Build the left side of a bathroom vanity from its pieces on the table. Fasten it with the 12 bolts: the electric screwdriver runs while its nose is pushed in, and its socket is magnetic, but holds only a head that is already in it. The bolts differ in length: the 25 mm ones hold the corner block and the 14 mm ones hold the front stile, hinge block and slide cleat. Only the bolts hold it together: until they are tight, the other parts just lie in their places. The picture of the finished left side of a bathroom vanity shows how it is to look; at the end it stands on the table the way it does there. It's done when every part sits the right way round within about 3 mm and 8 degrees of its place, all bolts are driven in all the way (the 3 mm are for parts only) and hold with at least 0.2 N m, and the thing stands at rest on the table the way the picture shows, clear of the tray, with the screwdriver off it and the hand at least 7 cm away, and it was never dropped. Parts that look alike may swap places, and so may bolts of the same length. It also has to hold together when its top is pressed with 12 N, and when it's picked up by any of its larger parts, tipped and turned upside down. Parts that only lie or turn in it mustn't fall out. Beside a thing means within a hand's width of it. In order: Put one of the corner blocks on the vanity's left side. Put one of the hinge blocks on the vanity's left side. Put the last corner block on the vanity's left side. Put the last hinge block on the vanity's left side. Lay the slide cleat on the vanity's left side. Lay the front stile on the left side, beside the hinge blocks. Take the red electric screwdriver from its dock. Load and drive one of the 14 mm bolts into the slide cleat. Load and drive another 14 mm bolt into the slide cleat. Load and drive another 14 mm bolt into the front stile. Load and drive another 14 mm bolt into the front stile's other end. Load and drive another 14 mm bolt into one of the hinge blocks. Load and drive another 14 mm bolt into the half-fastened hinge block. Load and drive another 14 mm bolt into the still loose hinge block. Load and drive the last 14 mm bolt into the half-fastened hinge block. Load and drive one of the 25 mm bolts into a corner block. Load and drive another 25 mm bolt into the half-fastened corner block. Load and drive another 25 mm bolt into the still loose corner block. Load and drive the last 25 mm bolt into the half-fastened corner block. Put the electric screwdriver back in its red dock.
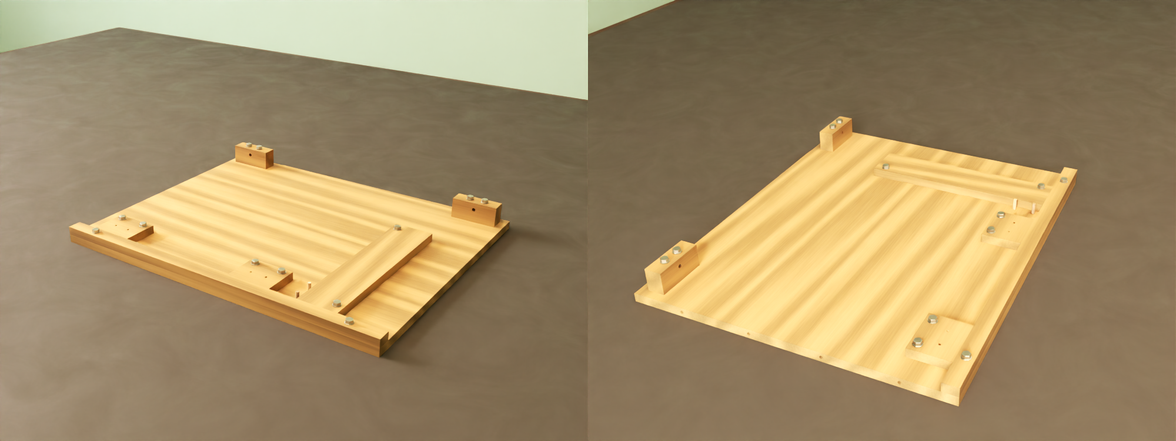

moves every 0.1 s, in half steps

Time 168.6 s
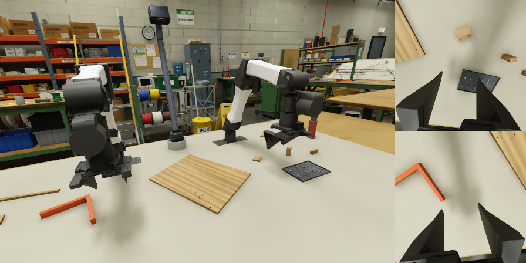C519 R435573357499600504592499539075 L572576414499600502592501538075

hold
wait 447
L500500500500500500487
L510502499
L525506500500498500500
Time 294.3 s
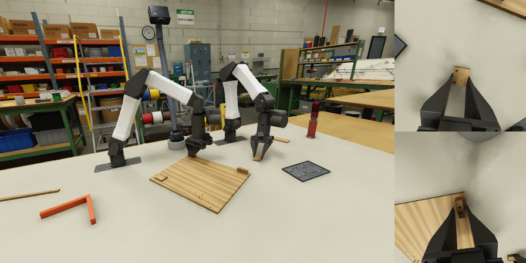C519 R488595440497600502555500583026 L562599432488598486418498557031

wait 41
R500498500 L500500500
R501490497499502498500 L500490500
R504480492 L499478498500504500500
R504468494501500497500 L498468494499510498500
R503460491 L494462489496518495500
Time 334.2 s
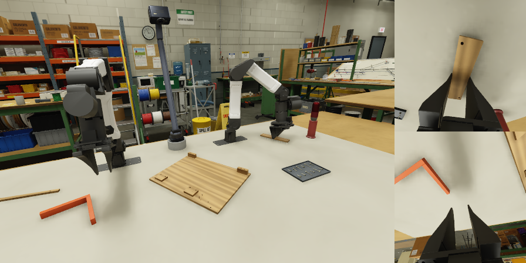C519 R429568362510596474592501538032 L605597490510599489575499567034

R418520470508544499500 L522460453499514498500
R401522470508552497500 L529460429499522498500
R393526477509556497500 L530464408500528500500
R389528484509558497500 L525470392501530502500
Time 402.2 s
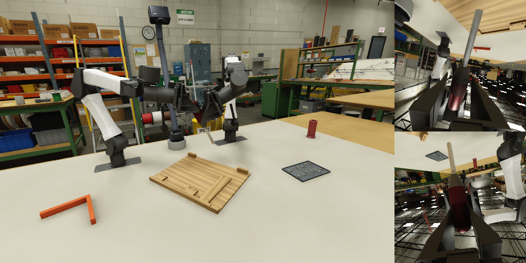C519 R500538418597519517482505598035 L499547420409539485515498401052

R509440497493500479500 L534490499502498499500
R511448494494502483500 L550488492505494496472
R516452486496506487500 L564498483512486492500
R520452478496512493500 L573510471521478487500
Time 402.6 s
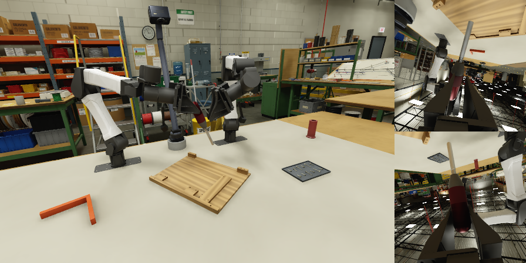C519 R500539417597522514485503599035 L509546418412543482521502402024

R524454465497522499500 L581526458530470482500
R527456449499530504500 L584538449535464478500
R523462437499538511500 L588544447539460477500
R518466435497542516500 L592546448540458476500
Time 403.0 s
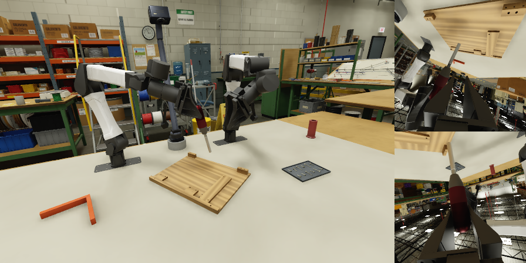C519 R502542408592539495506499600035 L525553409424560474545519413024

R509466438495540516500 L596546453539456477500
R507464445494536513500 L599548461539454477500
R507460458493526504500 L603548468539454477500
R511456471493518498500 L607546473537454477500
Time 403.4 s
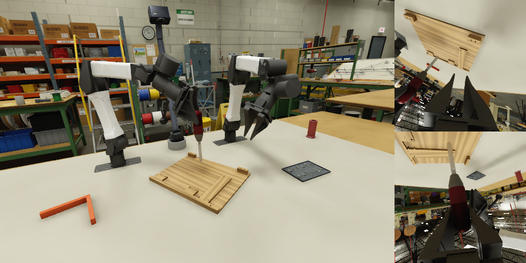C519 R499545399579556476527503596035 L544562401443577472571529436024

R515452482 L607548479537452479500
R520452489493504485500 L605548486535452480500
L607548492535452480500
L608548496533450478500
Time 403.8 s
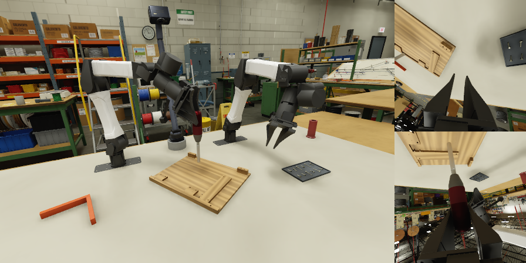C519 R499545399577558474529504596035 L564571399463590476590529469024

L610550501533450478500
L608550506533450478500
L607552511531450479500
L607552517530450477500
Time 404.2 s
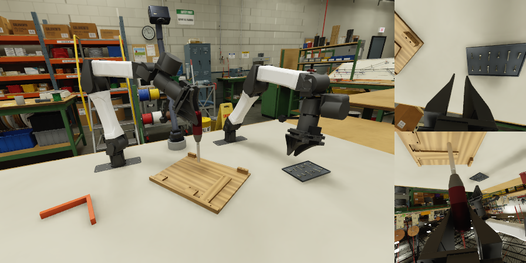C519 R499545399577558474529504596035 L585580400483598486598518505024

L601550523528452478500
L590544525525458481500
L568534521518468485500
L546524516513476489500
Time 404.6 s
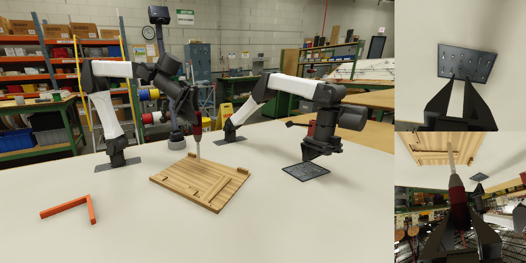C519 R499545399577558474529504596035 L600587404497600498595504531024

L525514513
L513508506503494497500
hold
hold
hold
L501504502
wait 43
L503506501502498499500
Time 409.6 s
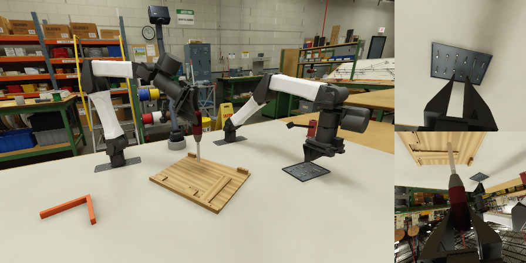C519 R499544399577558474529504596035 L602588405499600500594501535024

L513522496502492499500
L522538491502488499500
L520534491
hold
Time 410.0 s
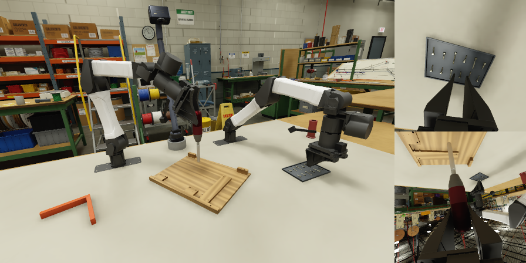C519 R499544399577558474529504596035 L605593404499600501592501540024

hold
L506500498499498498500
hold
L504502499
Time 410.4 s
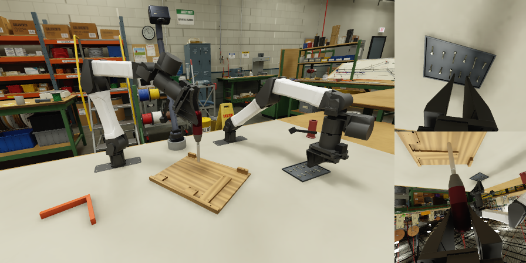C519 R499544399577558474529504596035 L605593403499600501592501540024

hold
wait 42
L503504501500498500486
L501508504500502500500
L498514507499504498500
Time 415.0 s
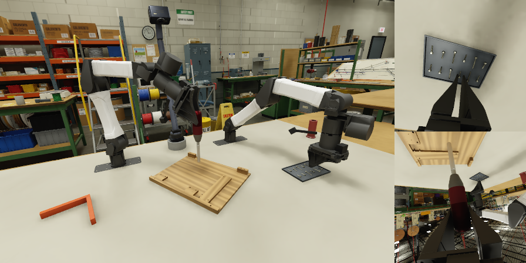C519 R499544399577558474529504596035 L605594403499600500592501539010

L500516506
L503510503497502499500
L504502499
L501498497
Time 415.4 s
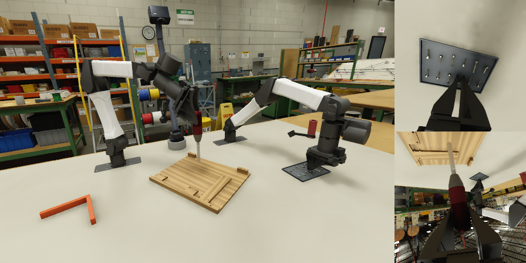C519 R499544399577558474529504596035 L604597404499600500593501538010

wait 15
L499500496
L496506493
L497508497
L497506497
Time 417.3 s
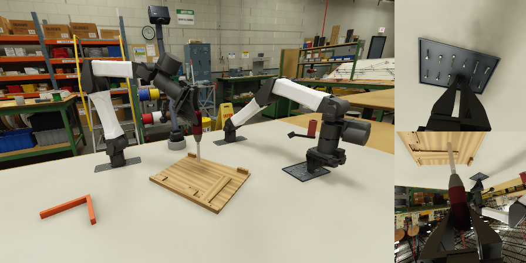C519 R499544399577558474529504596035 L604598403499600499593501537010

L497506499500500500500
L497506499
hold
L496508499500500500490
hold
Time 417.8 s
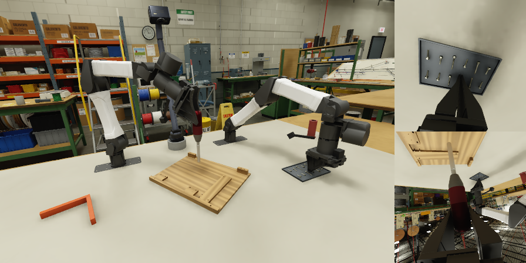C519 R499544399577558474529504596035 L604598403499600499593501537002

hold
hold
hold
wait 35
L499508498
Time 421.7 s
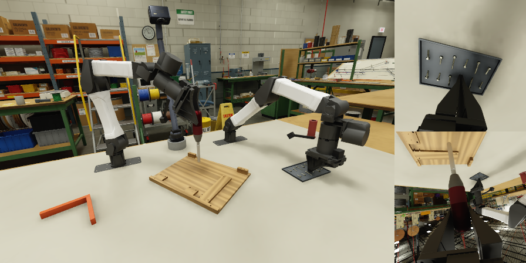C519 R499544399577558474529504596035 L604599403499600499593501537001

R525452487498504482500 L497496497500500500500
R532452481504506480500 L494480496497500499500
R546450474513510477500 L487466487492504496500
R556448465521514476500 L476456479487510494500
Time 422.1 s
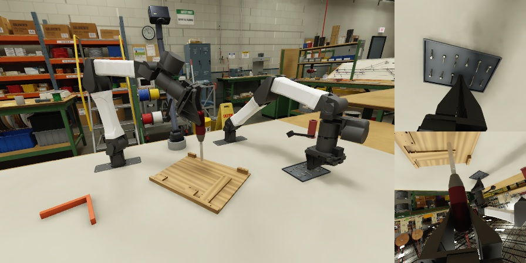C519 R502544396577559475534495594035 L602596402500600497593501536001

R568448452532520475500 L453450467480516492500
R576452443539522472500 L429450456473522488500
R577456434543524471500 L407458455464528487500
R575460428546526472500 L394466460460532488500
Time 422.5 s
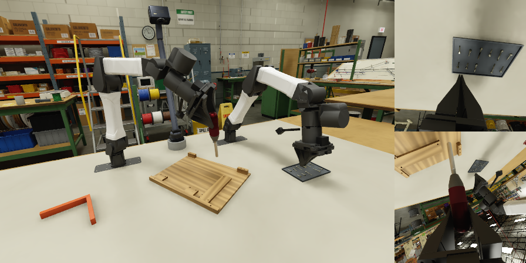C519 R513544387577560480547466582035 L588587394506597478598499521001

R568464431542524473500 L388474474460532488500
R563468435540522474500 L386476487461532490500
R552468447530518475500 L382480506459534491500
R543466458521514476500 L382482518458534493500
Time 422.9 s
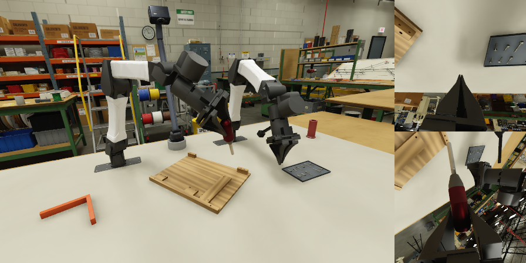C519 R522546376578560484556444561035 L566583392504587451600495500001

R533466478510508480500 L382490531458536495500
R530466494503502482500 L382496539459536497500
R522462497 L390500549460534499500
L400502554461532498500
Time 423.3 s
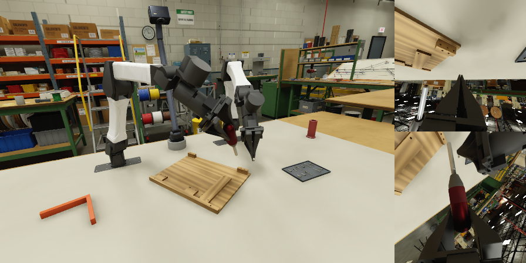C519 R524548375578561485557441557035 L547582397494573432598491482001

L422502549468528500500
L441498537475522500500
L465494520485512501500
L483492506
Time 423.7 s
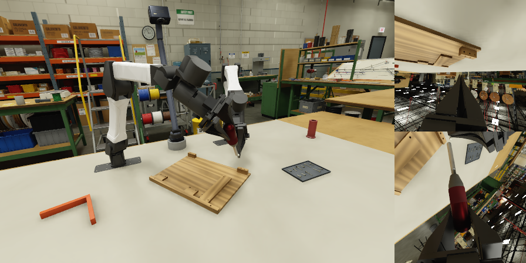C519 R524548375578561485557440557035 L534581405483560422595487470001

L494494500
hold
hold
R519456500
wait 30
L496494495
L494494489
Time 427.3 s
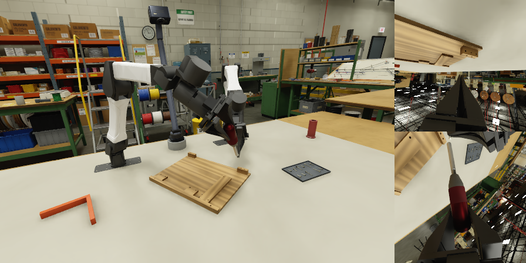C519 R524548375578561485557440557035 L534581404483560422594487470001

L493492485
L494492489
L495492491
L496492493
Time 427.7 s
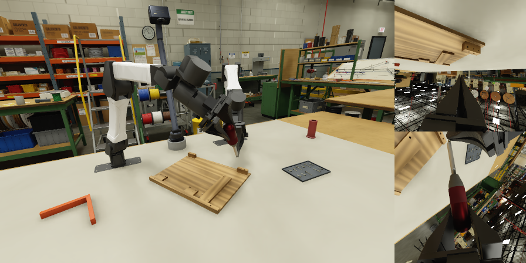C519 R524548375578561485557440557035 L533579402483559421594487470001

R518460503497498486500 L497488491496500501500
R516468509500496487500 L495480485492500501500
R515472514503494489500 L493472479488500502500
R515474520504492488500 L493468473484502503500
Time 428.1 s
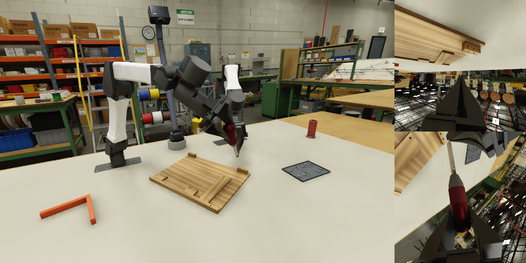C519 R524548376578561486557440557035 L533579402483559421595487470001

R517474526506492487500
R516472530509492489500 L491470473482502504500
R518474534509490489500 L490466470484502503500
R517476539511490490500 L490460465487502500500
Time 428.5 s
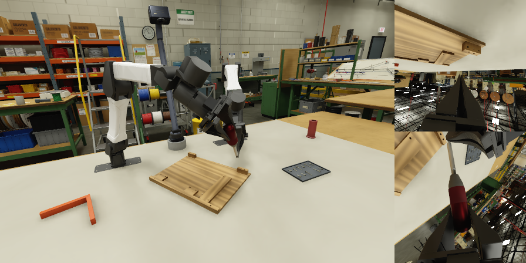C519 R524549376578561486557440557035 L532580402483560422595487470001

R514472542513486487500 L489452461490504501500
R511468545512484485500 L489448460488508502500
R512466549511478482500 L490448457485512505500
R513466551508474478500 L489450460482516510500
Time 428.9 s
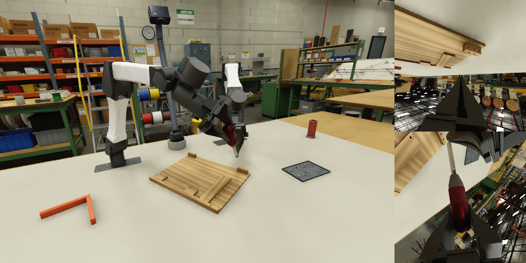C519 R523548376580559488553439559035 L532580402481565427593490466001

R514466548506470475500 L490450459482520515500
R514464548506468475500 L490450459482522515500
R513464546506468473500 L490452459482524515500
R513462546504468473500 L493454460482524515500
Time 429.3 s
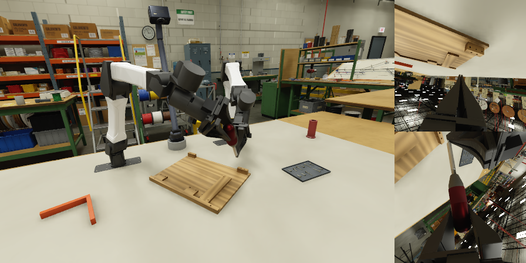C519 R524548376586551495541437566035 L532579402467565432590499456001

R511464547504468473500 L492458465484524516500
R511466547504466473500 L492460465486524515500
R511472545504466473500 L493462466486524515500
R512476542504466475500 L493464466486526515500
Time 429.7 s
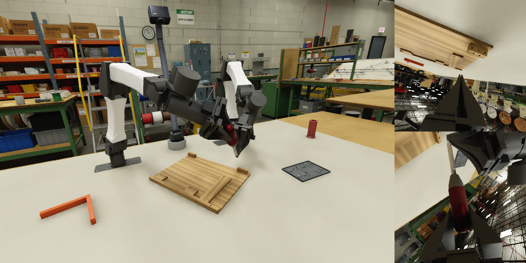C519 R524548376591542504526436573035 L532579402453564440583510445001

R511478540503468478500 L493466466486524515500
R510478537504470480500 L494468468485522513500
R508480537504474482500 L494468468488520508500
R506486536506478487500 L494468468492516501500
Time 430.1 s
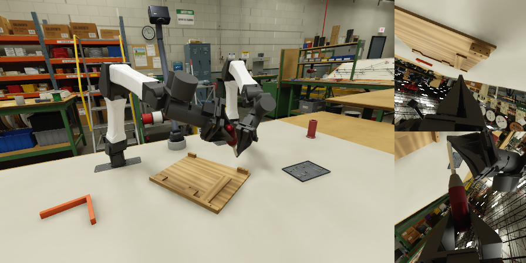C519 R524548376593535511514437577035 L532579402443563447576517438000

R504492532 L493468466494512496500
R503496528507486496500 L497466465494510494500
R504486520502490493500 L499474473494506494500
R508470510496494489500 L503486484496504495500
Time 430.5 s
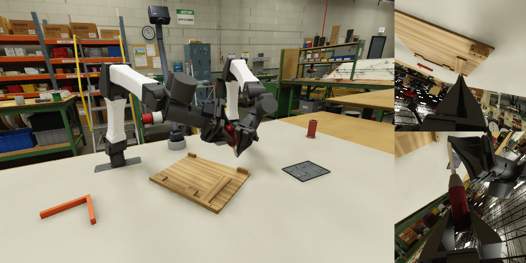C519 R524548376593534513512438577035 L532579402444570456574519436001

R509460501493496485500 L503498497501500497500
R509450495491496484500 L503510509506500498500
R509448495488496483500 L502512512508500497500
R509446497 L500512513
L502512512508498499500
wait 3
L502512512508500499514
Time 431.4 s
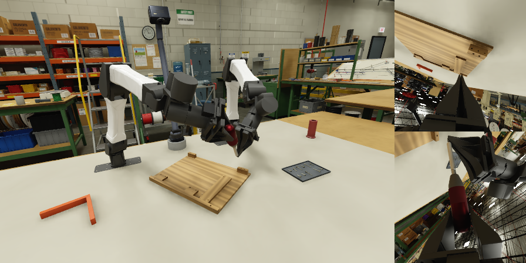C519 R524548375594533512512438578035 L533579402444570456575519436001

R510448499491496484500 L501508508506500498510
R509452501493496485500 L498502501500500500500
L501500497
hold
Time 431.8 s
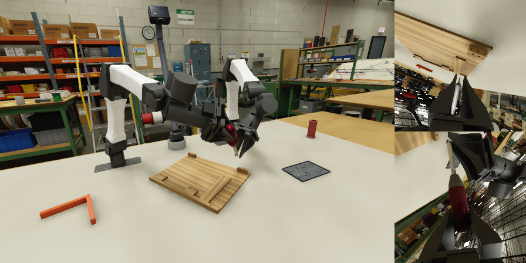C519 R524548375594533512512438578035 L533579402445571456575519436015

R508454499
L500500500500500500500
hold
hold
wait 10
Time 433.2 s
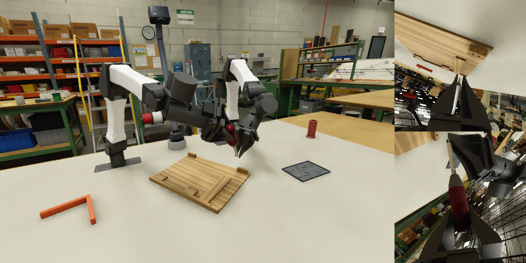C519 R524548375594533512512438578035 L533579402445571456575519436011

hold
hold
hold
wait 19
R506452500 L503498501
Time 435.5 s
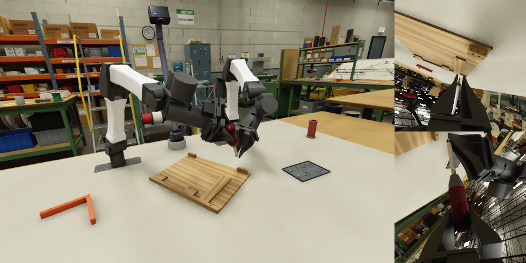C519 R524548375594533512512438578035 L533579402445571456575519436011

R506448498 L508494506
R506444500491498486500 L520492508502496499500
R509442501489498487500 L538492506507490496500
R513442502486502490500 L557494500515482493513
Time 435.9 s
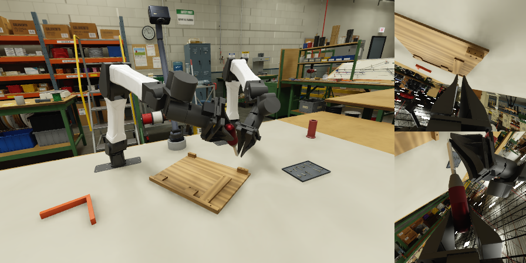C519 R524547375593533512512438578035 L535579403446572456576520438011

R520442510484510495500 L577502489525472487500
R528448520477518501500 L592516484533464485500
R532460532471524508500 L602528485539458483500
R528464539466528513500 L608532489543454484500
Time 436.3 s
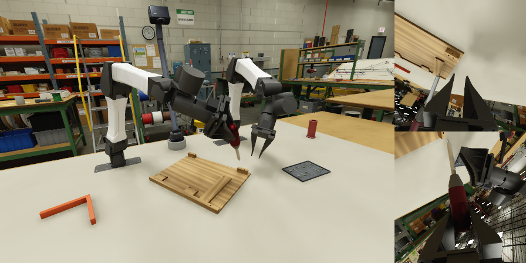C519 R527549378589545497528448581035 L552581401462584461589522461024

R520462542461532515500 L609532493544454481500
R507454540458532512500 L609532499542454480500
R496446537455532511500 L608534508542456480500
R485442532454532509500 L607536517542456480500
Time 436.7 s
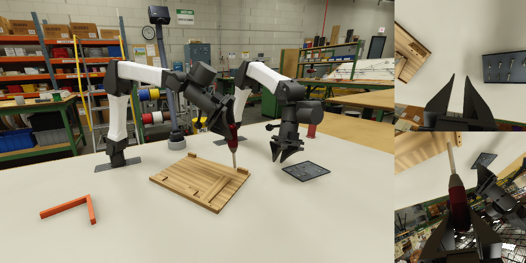C519 R526553386574559468553477582035 L573587401484596478599516495024

R482442527458528506500 L598536522538460481500
R484444520462522500500 L583532523533468485500
R494450513472514492500 L561524520525476487500
R504454505481508487500 L538514513516486492500
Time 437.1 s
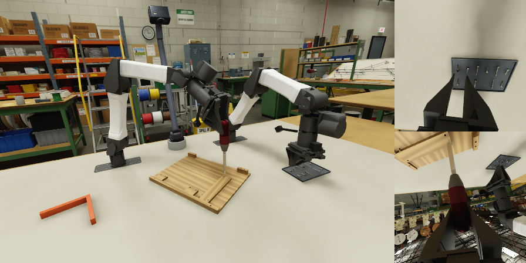C519 R520552391561558446565502576035 L589593404497600498598504518024

R511458501 L520506508
R515456493492504482500 L507504502502496499500
hold
hold
